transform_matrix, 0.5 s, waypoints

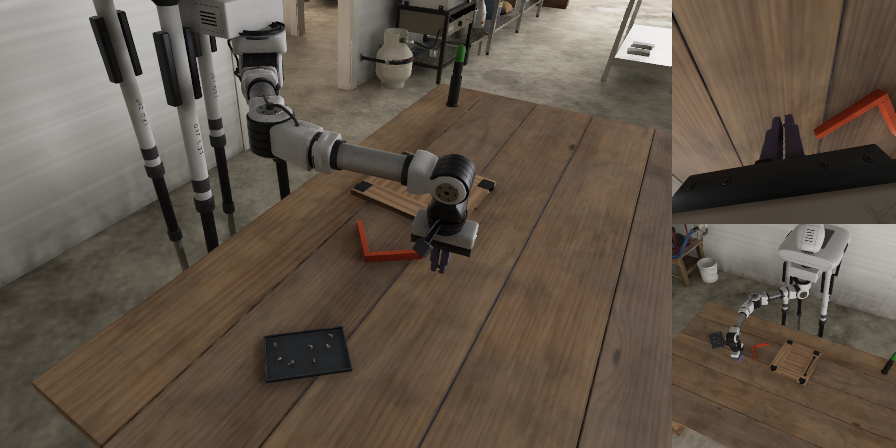R 849 -187 64, -3 17 -99, -98 -18 0, 5. Base. Camera 1060 -859 672, -45 66 -60, 82 57 0
matrix: 0.176 -0.984 -0.034 0.849 -0.969 -0.179 0.169 -0.187 -0.172 0.003 -0.985 0.064; gripper: 0.005
base: 0.000 0.000 0.000

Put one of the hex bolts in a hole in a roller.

matrix: 0.176 -0.984 -0.034 0.849 -0.969 -0.180 0.169 -0.188 -0.173 0.003 -0.985 0.064
base: -0.026 0.084 0.003
